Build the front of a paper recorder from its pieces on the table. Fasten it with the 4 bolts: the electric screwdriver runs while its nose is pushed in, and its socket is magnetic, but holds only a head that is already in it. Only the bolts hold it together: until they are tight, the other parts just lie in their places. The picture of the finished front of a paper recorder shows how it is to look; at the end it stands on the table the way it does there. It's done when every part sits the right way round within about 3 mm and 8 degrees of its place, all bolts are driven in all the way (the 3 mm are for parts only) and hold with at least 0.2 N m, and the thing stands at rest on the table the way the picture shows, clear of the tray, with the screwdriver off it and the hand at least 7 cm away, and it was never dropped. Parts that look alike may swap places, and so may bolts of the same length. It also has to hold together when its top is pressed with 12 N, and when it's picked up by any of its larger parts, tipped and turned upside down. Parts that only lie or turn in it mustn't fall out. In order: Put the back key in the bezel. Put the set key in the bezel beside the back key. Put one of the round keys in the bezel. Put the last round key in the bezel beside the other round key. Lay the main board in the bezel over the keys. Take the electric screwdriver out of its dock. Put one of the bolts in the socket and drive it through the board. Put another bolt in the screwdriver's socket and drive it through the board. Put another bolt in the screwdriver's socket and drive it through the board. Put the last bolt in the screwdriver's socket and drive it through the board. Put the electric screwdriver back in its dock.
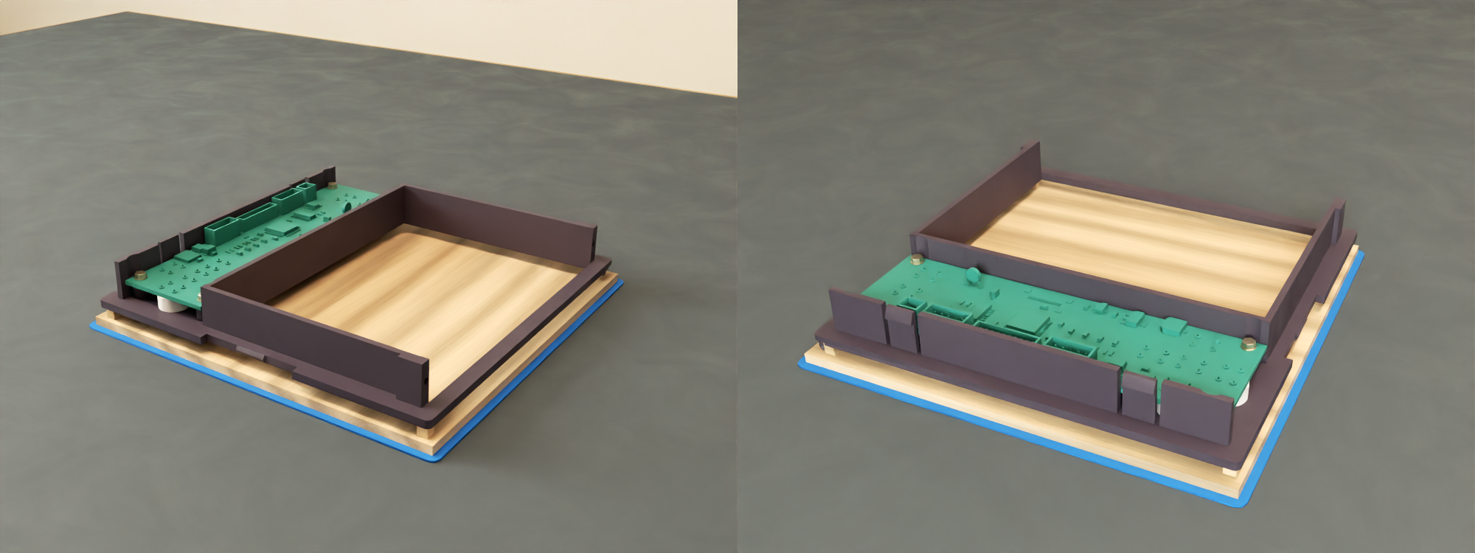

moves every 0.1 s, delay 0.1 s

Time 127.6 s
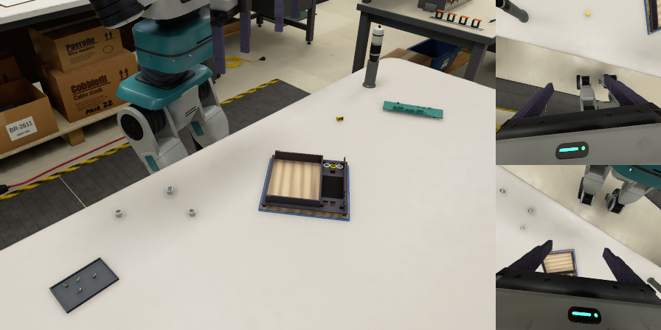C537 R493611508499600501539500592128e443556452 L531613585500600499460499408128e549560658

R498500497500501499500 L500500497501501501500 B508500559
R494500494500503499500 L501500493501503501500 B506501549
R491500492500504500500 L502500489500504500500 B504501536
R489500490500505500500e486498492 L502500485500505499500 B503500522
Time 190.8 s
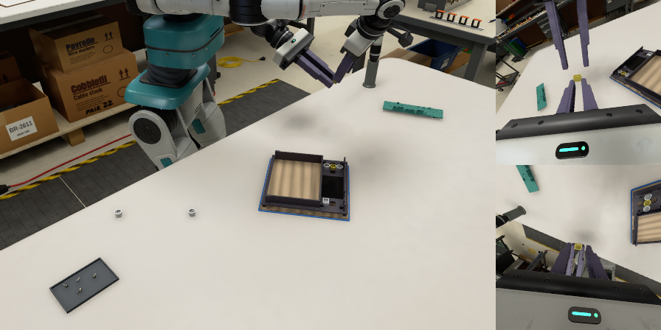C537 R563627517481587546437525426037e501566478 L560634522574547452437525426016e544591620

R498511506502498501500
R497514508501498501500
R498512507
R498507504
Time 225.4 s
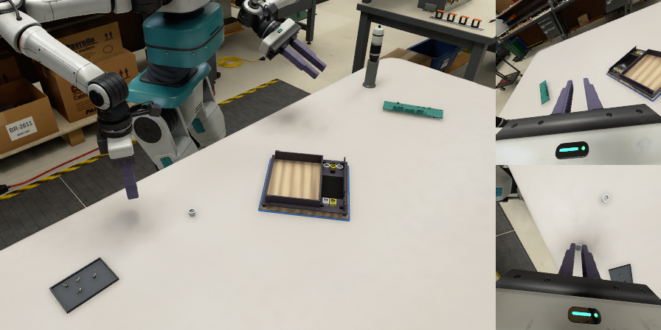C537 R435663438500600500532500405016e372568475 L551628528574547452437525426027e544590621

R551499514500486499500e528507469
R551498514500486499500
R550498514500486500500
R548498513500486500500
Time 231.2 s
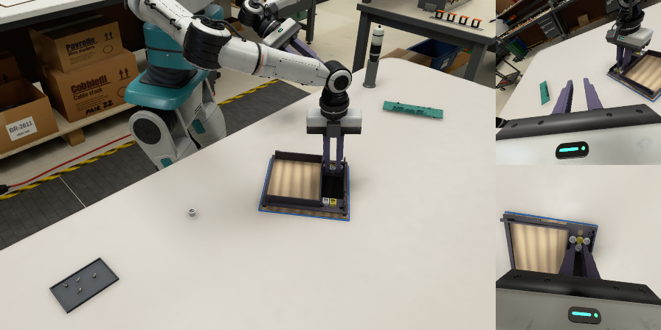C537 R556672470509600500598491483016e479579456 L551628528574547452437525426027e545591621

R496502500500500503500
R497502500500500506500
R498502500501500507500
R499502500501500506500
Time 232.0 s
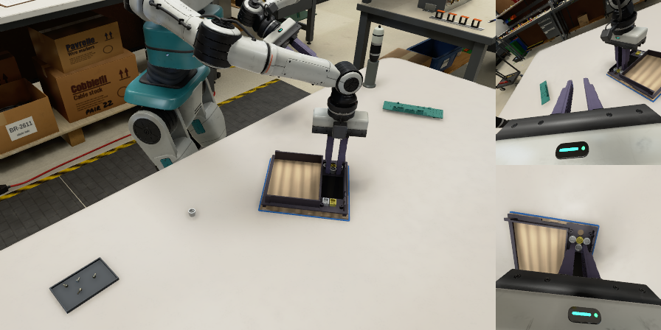C537 R556673470500600501599500483016e485581460 L551628528574547452437525426027e545591621

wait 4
R500501500
hold
R499502500
R499502500
R499502500
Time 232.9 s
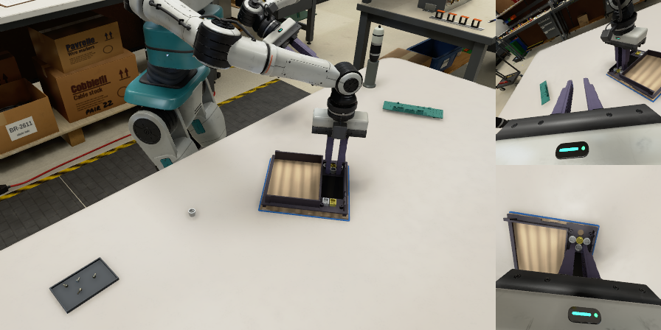C537 R556673470501600501598500483016e484581460 L551628528574547452437525426027e545591621

R499502500500500501515
R499501500500500501504
hold
hold
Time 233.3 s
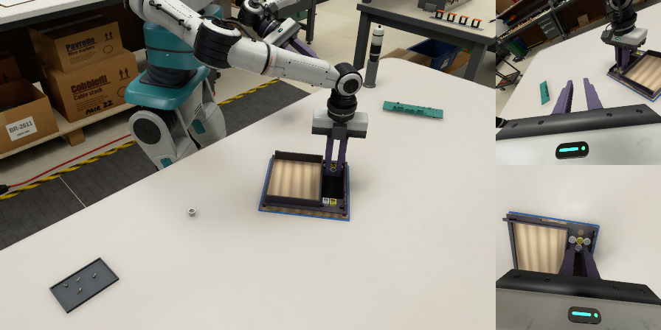C537 R556673470500600501598500483016e485581460 L551628528574547452437525426027e545591621

hold
hold
R501500500
hold
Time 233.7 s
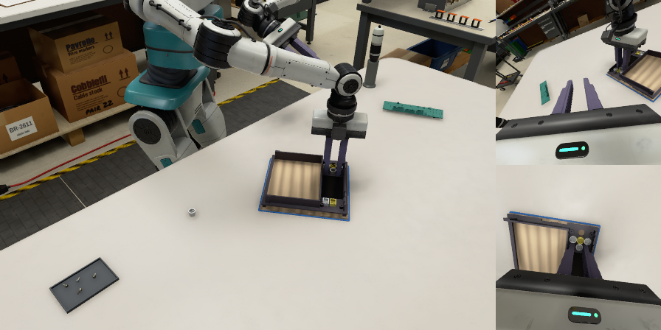C537 R556674470500600501598500483020e485581460 L551628528574547452437525426027e545591621

hold
hold
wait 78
R500498500
R500493500
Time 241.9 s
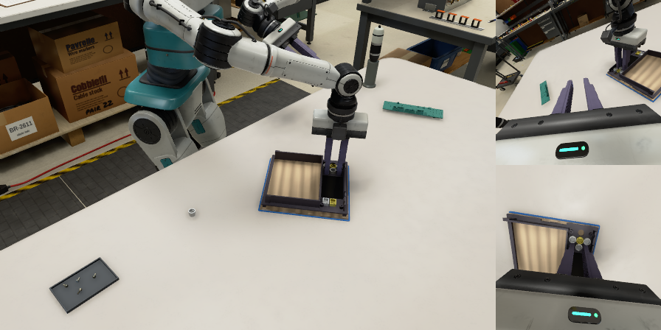C537 R556673470500600501598500483020e485581460 L551628528574547452437525426027e545591621

R500485500
R500477500
R496472498
R487472494500501500500
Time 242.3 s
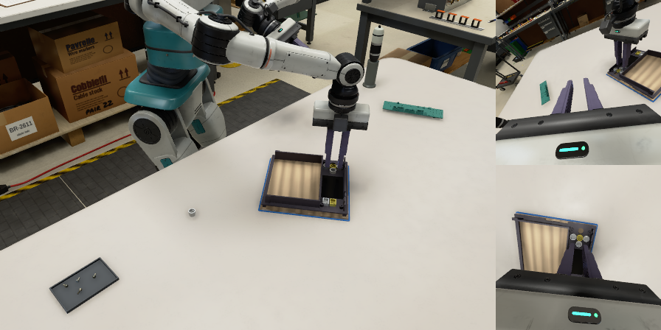C537 R556666470500600501598500483020e484578459 L551628528574547452437525426027e545591621

R475478490500503500500
R465489486500504501500
R459498483500504501500
R455501482500504500500
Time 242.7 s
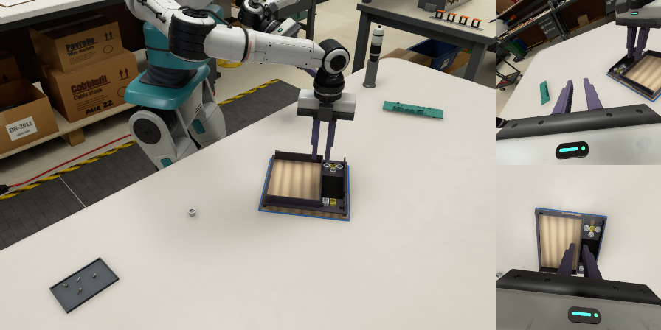C537 R544658465500600501598500478020e473573451 L551628528574547452437525426027e545591621

R454501482500504500505
R455501482501504501500
R455501482501505501500
R454501482500505501500
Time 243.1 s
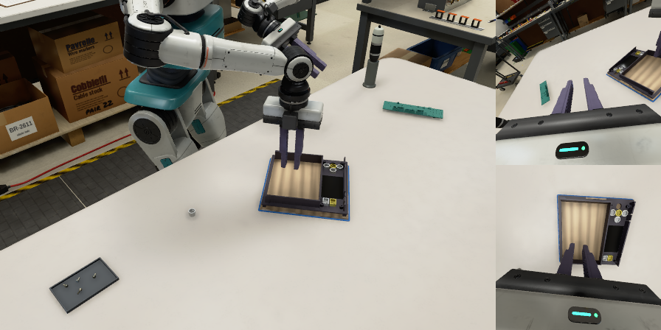C537 R521659456501600501596499471025e448572443 L551628528574547452437525426027e545591621

R454501483500504501500
R455501485500504501500
R455501485500504501507
R455500483500504501500
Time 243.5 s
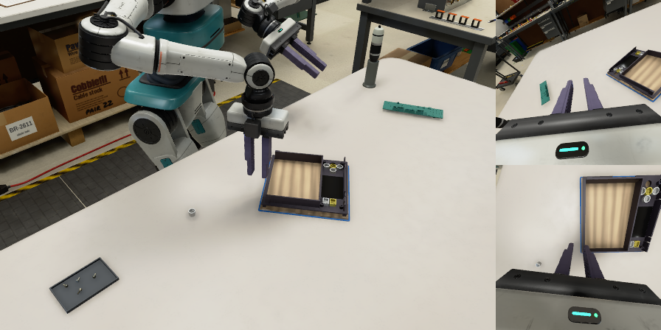C537 R504659450501600501594499466032e433572442 L551628528574547452437525426027e545591621

R455500482500505501500
R456501481500505500500
R458503482500504500500
R460506483500503501500e465503513
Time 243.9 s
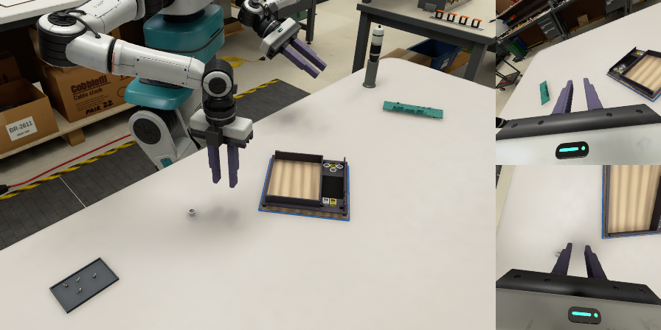C537 R484659442501600500591499459032e413572445 L551628528574547452437525426027e545591621

R463511485500502501500
R468515488
R474516490
R482514493
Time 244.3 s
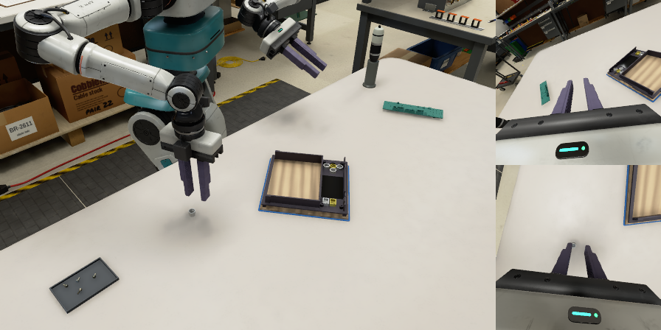C537 R469664436501600500590500457032e399572451 L551628528574547452437525426027e545592621

R489510496
hold
hold
hold
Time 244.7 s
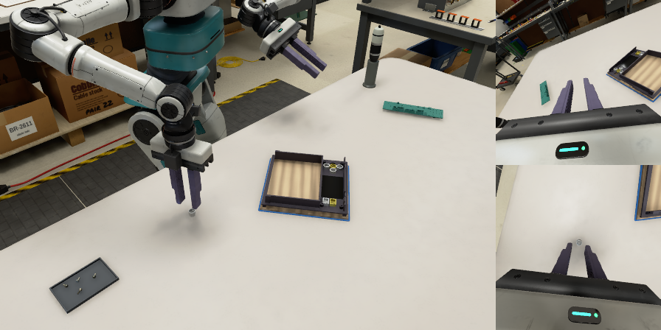C537 R465668434500600500590500457032e397572452 L551628528574547452437525426027e545592621

hold
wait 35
R500501500500501500491
R500506500
R500511500
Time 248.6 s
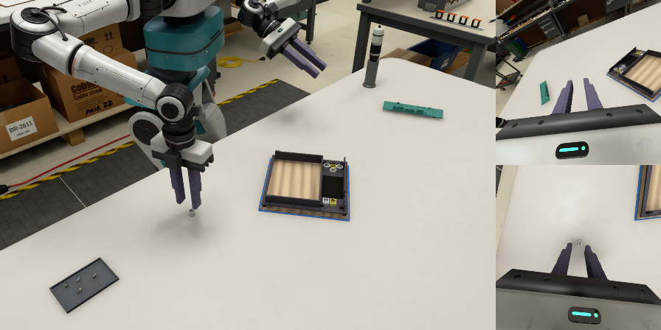C537 R465668434500600500590500456032e397572452 L551628528574547452437525426027e545592621

R501513500
R501512499
R500511500
R500508500
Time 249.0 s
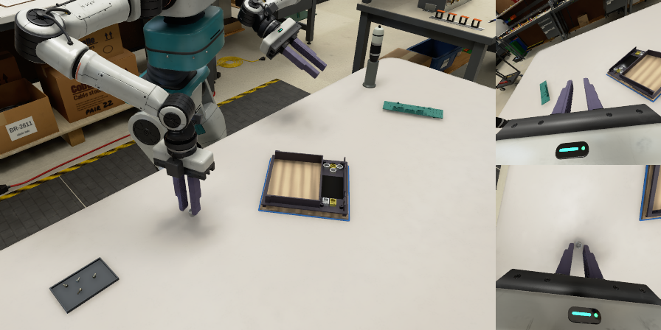C537 R465673434500600500590500456023e399572451 L551628528574547452437525426027e545592621

R500504500
hold
hold
R500500500
hold
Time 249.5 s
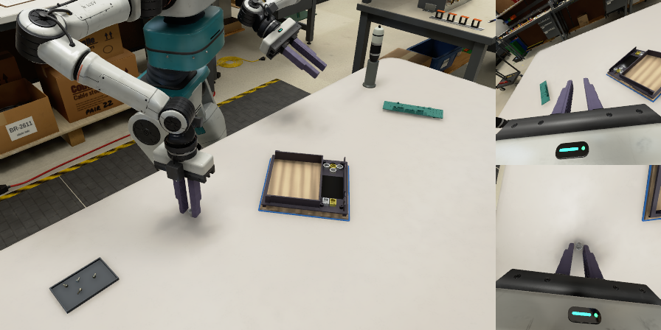C537 R465675434500600500590500456023e400572450 L551628528574547452437525426027e545592621

hold
hold
hold
R500501500
R501502500500500500484
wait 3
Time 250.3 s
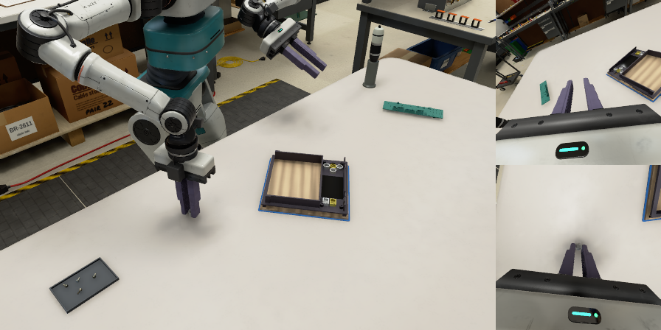C537 R466676434500600500590500456016e401572450 L551628528574547452437525426027e545592621

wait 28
R500499500
R500492500
R500483500
R503474502500503500500
R507470505500508500500
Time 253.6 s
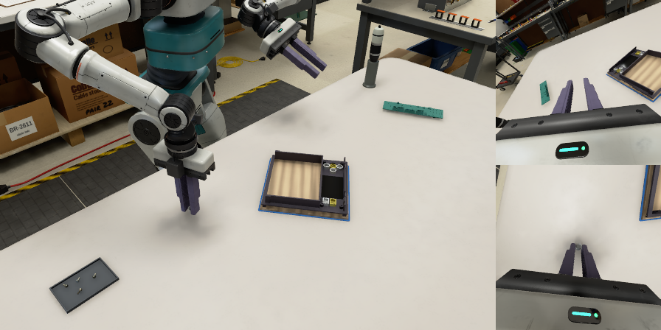C537 R466672434501600500590500456016e399571451 L551628528574547452437525426027e545592621

R516478509500516501500
R525489512500524501500
R530496514500528500500
R530498516500529499500
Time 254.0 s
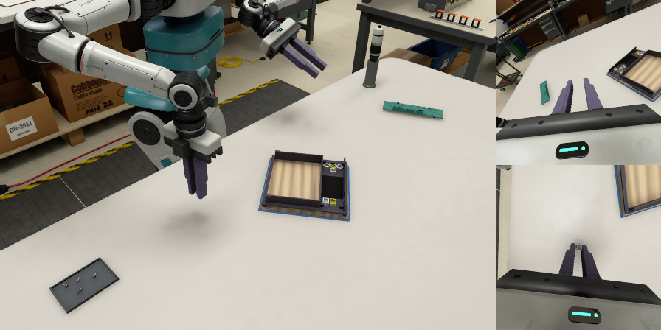C537 R472663438500600500577500437016e401571450 L551628528574547452437525426027e545592621

R529498516500530499500
R529498514501530500500
R530498514501530500500
R530498514500530500500
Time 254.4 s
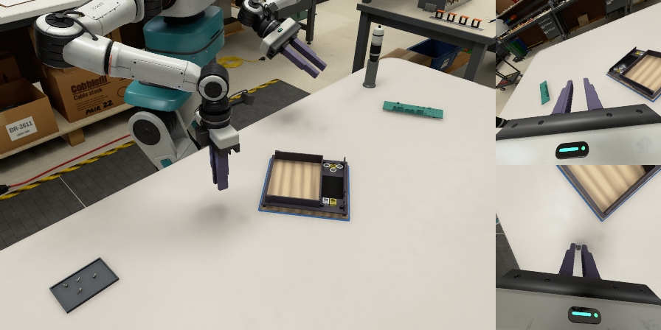C537 R485662444500600500542500409016e412573445 L551628528574547452437525426027e545592621

R529497515499530499500
R529497515500529499500
R529498515500529500500e531500496
R530499515500530500500
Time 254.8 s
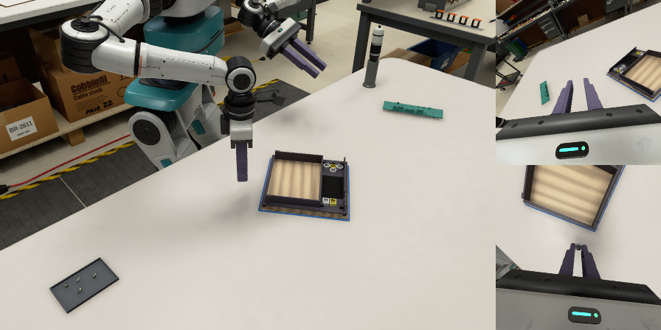C537 R499660451501600500493500400016e429574442 L551628528574547452437525426027e545591621

R530499516500530499500
R529499516500530500500e531500500
R529497515500530500500
R529498514500530500500
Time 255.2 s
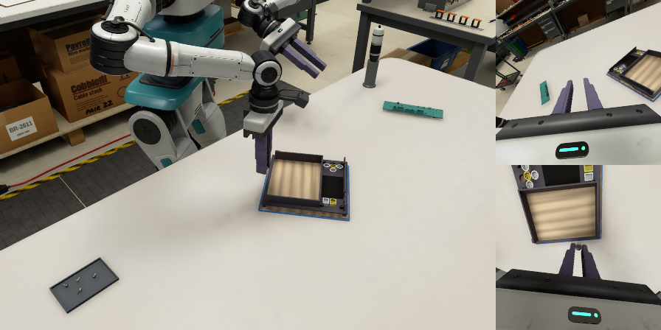C537 R511660457500600500455500411016e439575442 L551628528574547452437525426027e545591621

R528499514500530500500
R529498514500529499500
R530497515500529499500e530499507
R530498515500530500500
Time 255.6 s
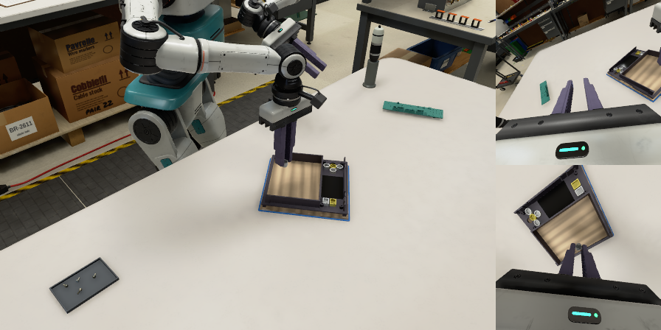C537 R525659464500600500417501444016e456575444 L551628528574547452437525426027e545591621

R530498515500530500500
R529498515500530500500
R529498514499529500500
R531499514499529500500
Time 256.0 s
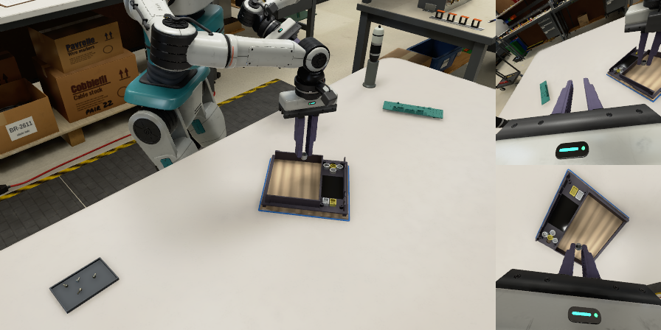C537 R536658470500600501402500481016e466576448 L551628528574547452437525426027e545591621

R534505516500523499500
R536513517500515499500
R531517515500508499500
R523517511
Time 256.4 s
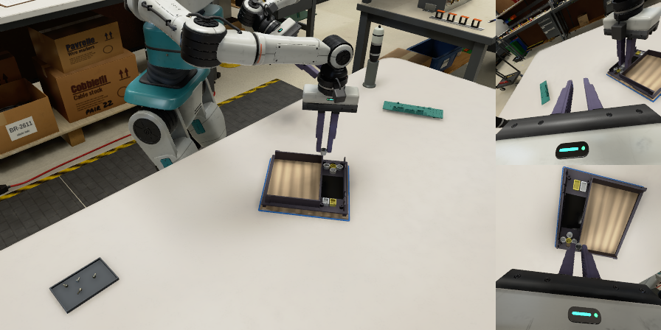C537 R550661477500600500401500515016e480578456 L551628528574547452437525426027e545591621

R512515506e513504511
R504512503
R500508501
R499504500
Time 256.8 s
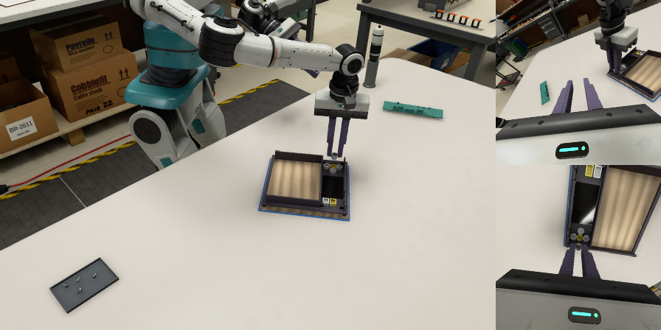C537 R557667480500600500401500517016e486581462 L551628528574547452437525426027e545591621

hold
hold
hold
R500500500500500501500
hold
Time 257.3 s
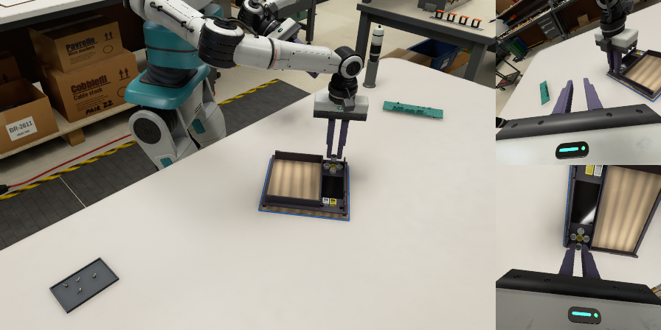C537 R556668480500600500401500517016e487581462 L551628528574547452437525426027e545591621

hold
hold
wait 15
R501502500499500499500
R501505500499500497500
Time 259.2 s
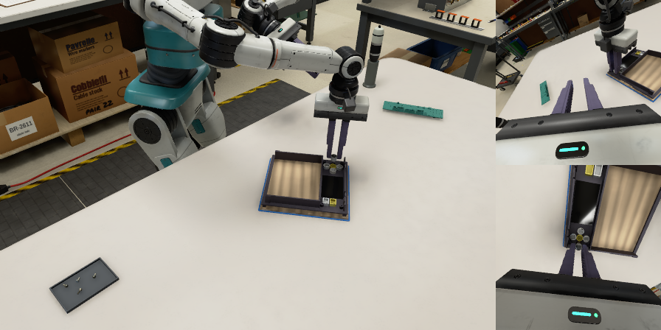C537 R557668480500600500401500517016e487581462 L551628528574547452437525426027e545591621

R500506499500500496500
R500506499500500496500
R500505500
R500504500
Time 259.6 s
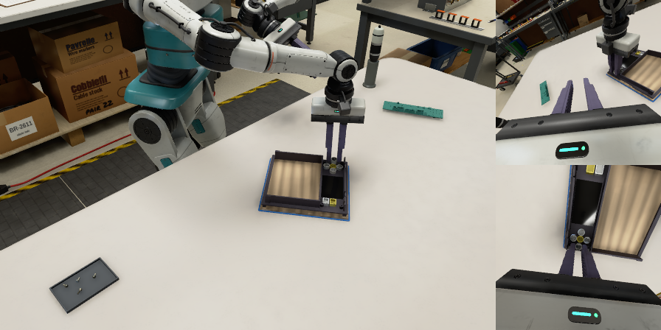C537 R557671480505600499402505517016e485582460 L551628528574547452437525426027e545591621

R499503499
R498502500
R497501500
R497501500
